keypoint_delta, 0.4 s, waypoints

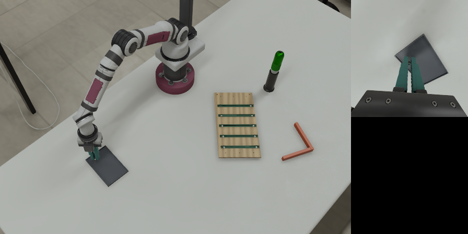R -301 1313 687, -1 100 -6, 100 1 -2, 6. Camera 1345, 0 83 55, 100 0 0

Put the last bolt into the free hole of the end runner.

R579476482498499530483499546
